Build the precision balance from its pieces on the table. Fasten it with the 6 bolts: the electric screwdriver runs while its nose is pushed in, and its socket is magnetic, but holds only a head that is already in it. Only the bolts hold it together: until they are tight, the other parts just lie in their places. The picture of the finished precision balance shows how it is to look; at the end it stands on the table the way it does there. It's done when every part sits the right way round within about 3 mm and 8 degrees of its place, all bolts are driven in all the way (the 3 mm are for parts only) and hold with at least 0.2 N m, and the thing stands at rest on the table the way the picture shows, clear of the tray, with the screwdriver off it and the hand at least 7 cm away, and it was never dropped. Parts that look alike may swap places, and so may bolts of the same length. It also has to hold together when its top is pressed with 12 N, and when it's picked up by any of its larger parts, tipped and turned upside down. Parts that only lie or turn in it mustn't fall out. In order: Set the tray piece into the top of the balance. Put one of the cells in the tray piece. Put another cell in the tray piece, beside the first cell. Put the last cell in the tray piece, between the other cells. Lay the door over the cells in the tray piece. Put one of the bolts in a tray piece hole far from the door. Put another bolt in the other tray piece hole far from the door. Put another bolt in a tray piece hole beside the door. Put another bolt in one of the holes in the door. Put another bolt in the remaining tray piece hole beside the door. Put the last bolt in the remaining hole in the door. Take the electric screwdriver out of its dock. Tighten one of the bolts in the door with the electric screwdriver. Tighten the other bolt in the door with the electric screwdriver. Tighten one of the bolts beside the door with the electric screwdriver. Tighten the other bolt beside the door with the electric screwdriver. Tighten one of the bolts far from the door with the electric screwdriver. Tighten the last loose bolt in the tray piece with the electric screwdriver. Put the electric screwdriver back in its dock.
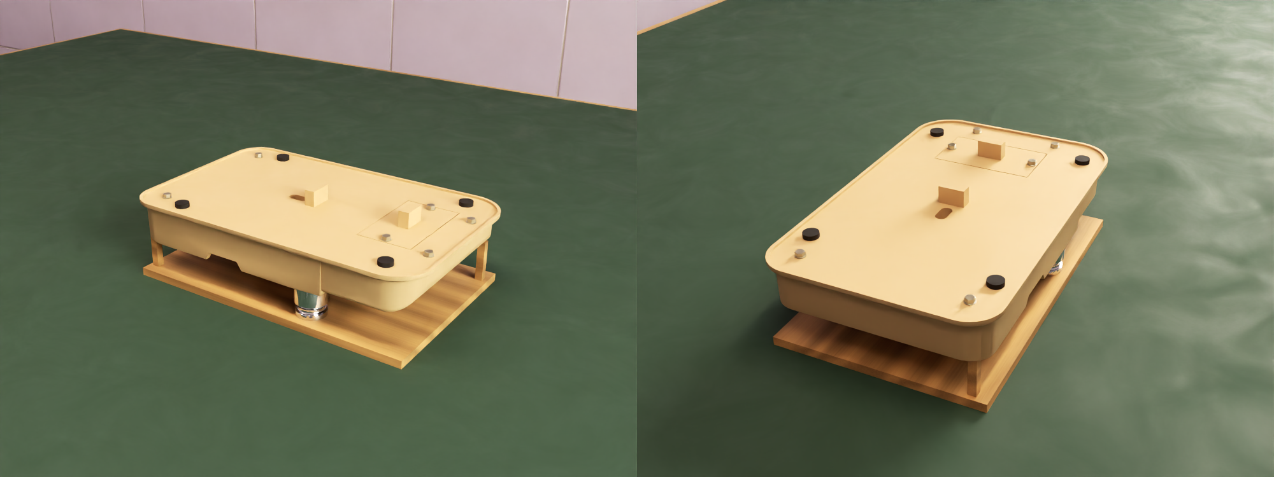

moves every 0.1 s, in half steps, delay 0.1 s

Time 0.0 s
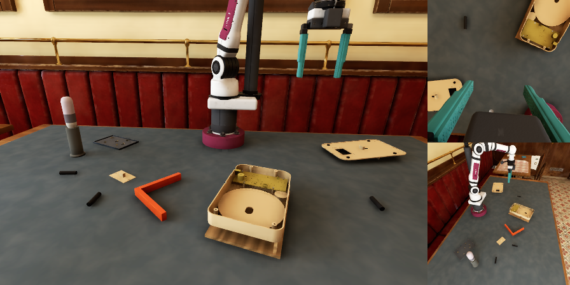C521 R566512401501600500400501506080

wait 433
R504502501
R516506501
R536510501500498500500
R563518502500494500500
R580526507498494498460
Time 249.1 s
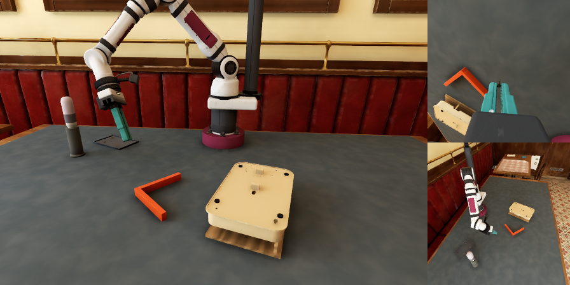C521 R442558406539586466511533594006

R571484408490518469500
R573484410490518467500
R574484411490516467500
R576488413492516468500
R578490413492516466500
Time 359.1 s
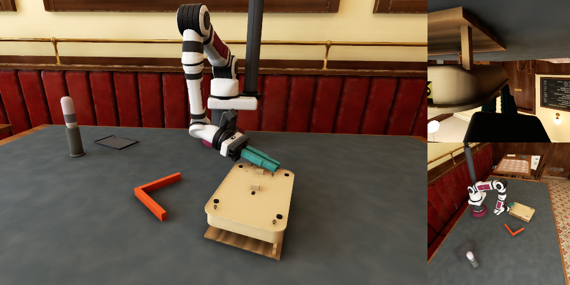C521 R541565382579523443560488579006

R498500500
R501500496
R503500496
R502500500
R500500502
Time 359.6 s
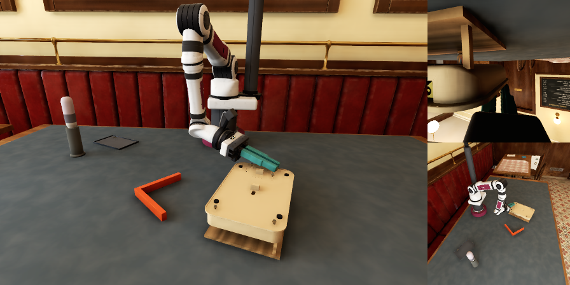C521 R541565381579523444560488579006

R496502501
R496502501
R498502500
hold
hold
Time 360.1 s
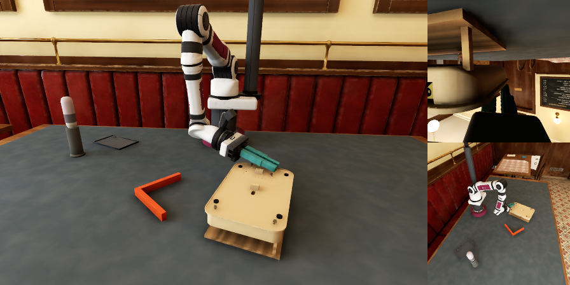C521 R540565381580522444559488579006

hold
hold
R500500500
hold
hold
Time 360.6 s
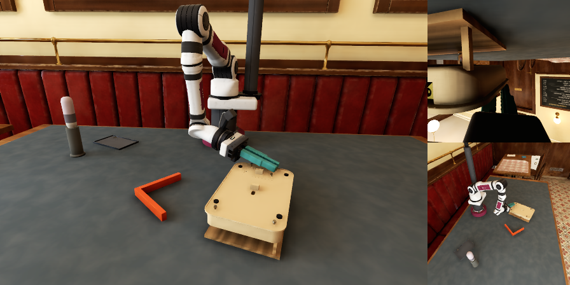C521 R540565381579523444560488579006

hold
hold
hold
hold
hold
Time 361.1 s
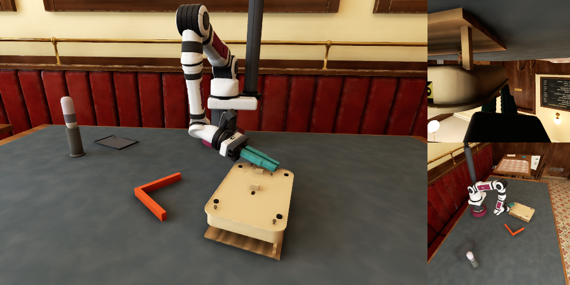C521 R540565381579523444560488579006

hold
hold
hold
hold
hold
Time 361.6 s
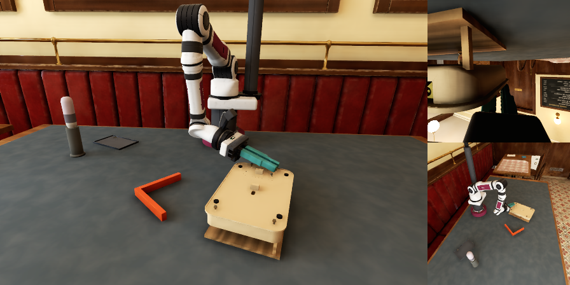C521 R540565381579523444560488579006

hold
hold
hold
hold
hold
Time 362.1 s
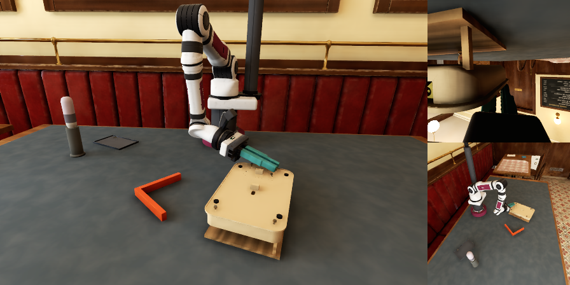C521 R540565381579523444560488579006

hold
hold
hold
hold
hold
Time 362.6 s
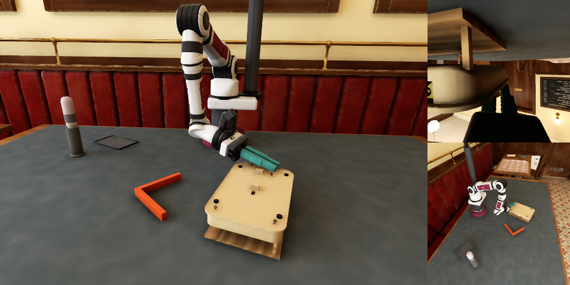C521 R540565381579523444560488579006

hold
hold
hold
hold
hold
